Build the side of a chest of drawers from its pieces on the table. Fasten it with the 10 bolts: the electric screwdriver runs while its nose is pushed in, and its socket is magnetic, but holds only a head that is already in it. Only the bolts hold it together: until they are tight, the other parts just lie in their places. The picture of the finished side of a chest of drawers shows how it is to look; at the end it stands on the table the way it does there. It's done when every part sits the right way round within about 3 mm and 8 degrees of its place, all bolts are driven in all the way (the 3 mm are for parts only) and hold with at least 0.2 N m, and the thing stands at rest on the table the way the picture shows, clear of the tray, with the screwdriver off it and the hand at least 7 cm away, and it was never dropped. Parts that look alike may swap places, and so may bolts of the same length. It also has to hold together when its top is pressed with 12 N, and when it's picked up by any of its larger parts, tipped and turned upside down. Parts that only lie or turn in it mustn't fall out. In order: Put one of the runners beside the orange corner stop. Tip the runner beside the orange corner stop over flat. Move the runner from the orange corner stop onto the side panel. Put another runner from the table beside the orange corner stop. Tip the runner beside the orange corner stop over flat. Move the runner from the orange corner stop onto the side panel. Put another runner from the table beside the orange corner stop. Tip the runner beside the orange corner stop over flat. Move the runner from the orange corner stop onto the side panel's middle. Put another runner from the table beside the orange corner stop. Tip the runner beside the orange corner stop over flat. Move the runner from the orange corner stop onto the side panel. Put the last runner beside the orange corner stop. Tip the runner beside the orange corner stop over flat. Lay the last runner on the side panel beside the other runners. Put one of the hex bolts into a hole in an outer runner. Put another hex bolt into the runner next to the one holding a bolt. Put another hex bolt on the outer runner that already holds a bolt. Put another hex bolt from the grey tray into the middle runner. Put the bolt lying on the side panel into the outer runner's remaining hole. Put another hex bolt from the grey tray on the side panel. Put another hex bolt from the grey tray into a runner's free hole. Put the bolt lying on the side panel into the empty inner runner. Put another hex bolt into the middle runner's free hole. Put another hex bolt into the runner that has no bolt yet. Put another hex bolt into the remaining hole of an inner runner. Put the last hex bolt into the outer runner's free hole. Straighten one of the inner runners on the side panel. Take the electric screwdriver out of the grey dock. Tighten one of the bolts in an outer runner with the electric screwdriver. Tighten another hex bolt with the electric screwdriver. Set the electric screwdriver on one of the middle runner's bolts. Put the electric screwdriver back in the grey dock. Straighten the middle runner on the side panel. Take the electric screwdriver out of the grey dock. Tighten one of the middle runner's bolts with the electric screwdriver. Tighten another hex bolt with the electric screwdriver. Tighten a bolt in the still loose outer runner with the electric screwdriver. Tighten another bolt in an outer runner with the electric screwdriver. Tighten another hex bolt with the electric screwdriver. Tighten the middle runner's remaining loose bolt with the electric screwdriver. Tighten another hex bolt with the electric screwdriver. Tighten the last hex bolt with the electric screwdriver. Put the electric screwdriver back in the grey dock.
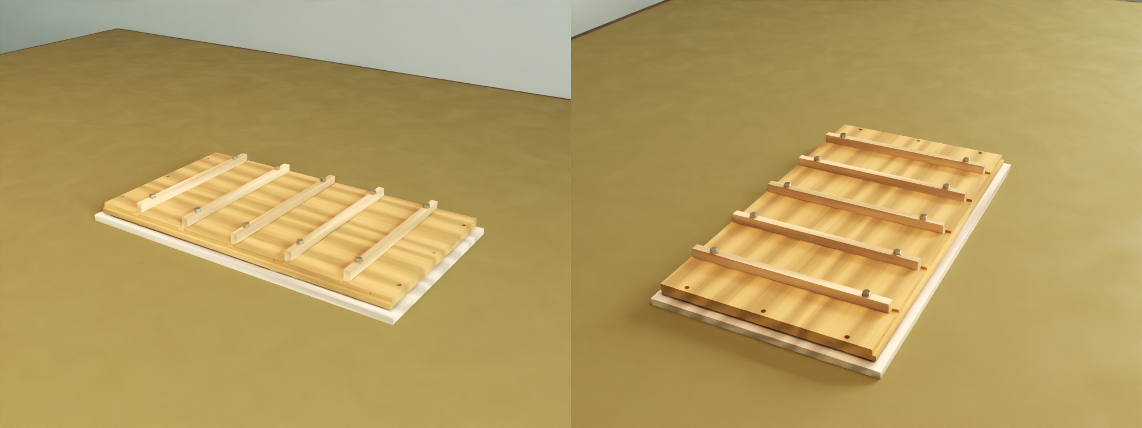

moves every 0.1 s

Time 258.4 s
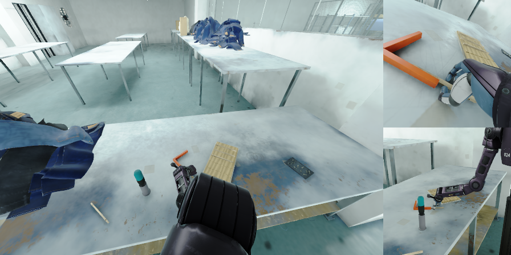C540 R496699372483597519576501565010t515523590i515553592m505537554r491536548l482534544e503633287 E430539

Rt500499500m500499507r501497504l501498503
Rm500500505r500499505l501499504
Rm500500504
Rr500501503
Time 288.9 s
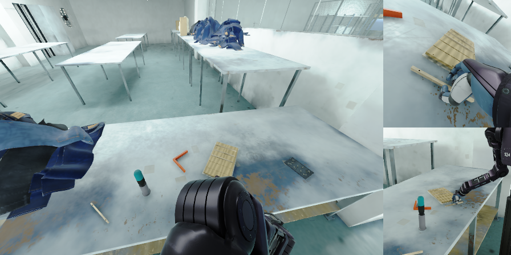C540 R533697350480597510546500589006t515526590i515553592m505537562r492535554l482532549e556620271 E430539

R499490499
R499493499l500501501
hold
hold
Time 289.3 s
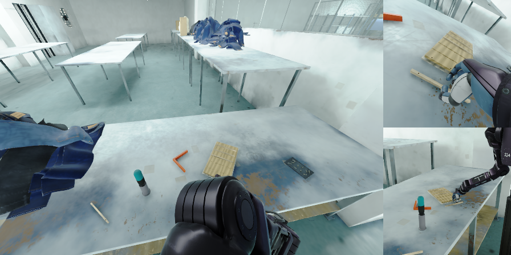C540 R533694350480597510546500589006t515526590i515553592m505537562r492534555l482533550e558618271 E430539

hold
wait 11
R499501500
R499506501501500499500
R499510501502500499500
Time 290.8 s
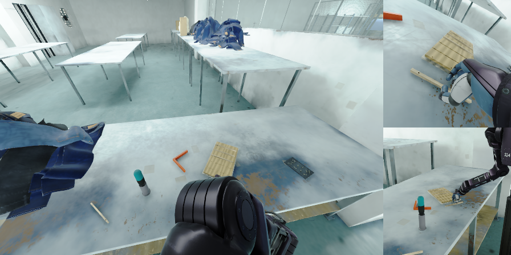C540 R533695350480597511546500589006t515526590i515553592m505537562r492534555l482533550e557618272 E430539

R500513501502500499500
R499512500502500499500
R499509499
R499506499
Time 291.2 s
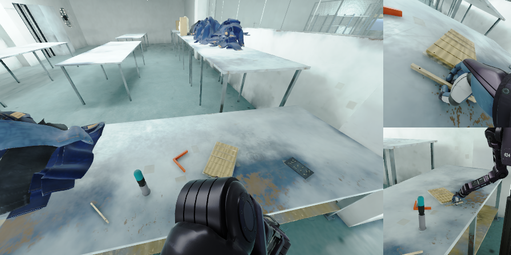C540 R533700350481597513546497589006t515526590i515553592m505537562r492534555l482533550e554621271 E430539

hold
Rt499499501
Rt499503500i500496499m500500499
Rt500506498i501493497m500500497r500500498l500500498
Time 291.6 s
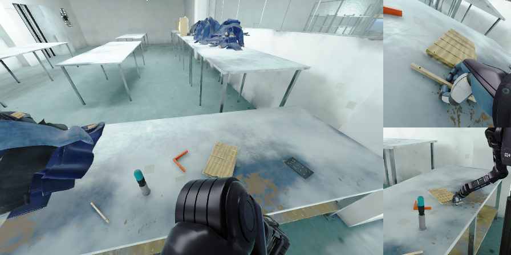C540 R533700351481597513546497589004t515527589i515551591m506537562r492534555l482533550e553622271 E430539

Rt501509497i502491496l501500498
R499500500t499498501i499503501m500500501r500500501l500500501
R498497499t499495503i499506503
R498496499t499494503i498507503
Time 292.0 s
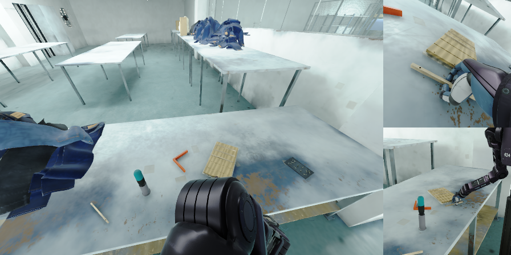C540 R533700350481597513546497589003t515528589i515551591m506537561r492534555l482533550e553622271 E430539

Ri500502501
R499498500t500499500
Rt500506499i501494499
hold
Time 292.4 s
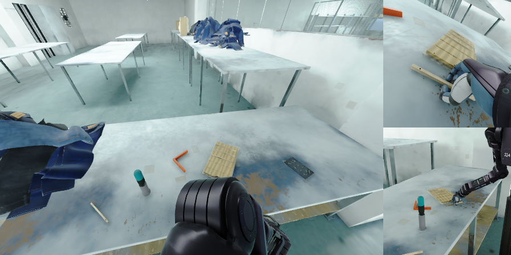C540 R533699350481597513546497589005t514527591i515552592m506537562r492534556l482533550e554621271 E430539

Ri500495500
Ri500495500
Rt500499500i500497500
Rt500499499i500498498r500500499l501500499
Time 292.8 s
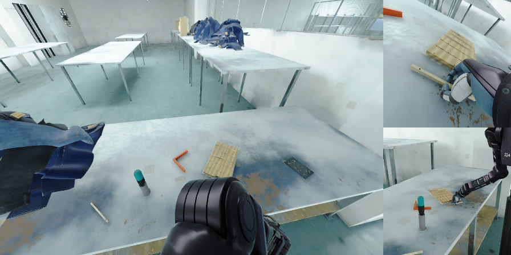C540 R533699351481597513546497589000t514530591i515546592m506537562r492534556l482533550e554621271 E430539

Rt501502498i501498498m500500497r500500497l501500498
hold
Rt501504499i501497499l500500498
Ri500497499m500500497r500500498l500500498
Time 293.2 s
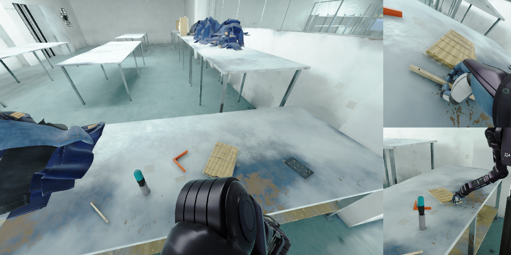C540 R533699350481597513546497589000t515530590i516546591m506537559r492534553l482533548e554621271 E430539

Rr500500498l500500498
Rt500503499m500500497r500500498l500500498
Ri501496499r500500498
Rr500501498l500501499
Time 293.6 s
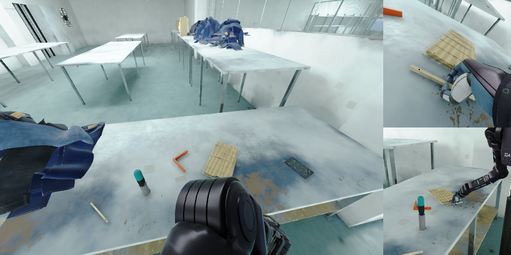C540 R533699350481597513546497589000t515530590i516545592m506537556r492534550l482533546e554621271 E430539

Rl500501499
hold
hold
Ri500497498
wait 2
R499499499
R499496499
